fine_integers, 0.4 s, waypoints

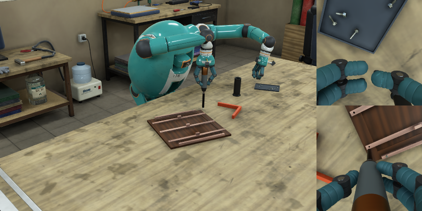R 497 -217 185, 0 0 -100, -67 -74 0, 21, tips 0 -20 145, 12 17 146, -12 19 146. L 481 309 63, -11 -24 -96, 77 -63 7, 4, tips 0 11 129, 12 -10 131, -12 -10 131. Base. Camera 1552 -1543 813, -66 63 -41, 69 72 -1
49701,-21698,18478,29313,-11252,-70,2069,0,-2003,14507,1151,1695,14573,-1152,1856,14570,48143,30950,6350,26749,12484,-3018,366,0,1098,12901,1151,-968,13085,-1152,-989,13071,0,0,0

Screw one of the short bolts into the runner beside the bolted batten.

49717,-21827,17326,29316,-11268,-65,583,0,-532,13928,1151,784,14263,-1152,544,14131,47340,33716,5321,26778,15035,-2590,376,0,1114,12905,1152,-994,13101,-1152,-925,13061,7,-17,-1
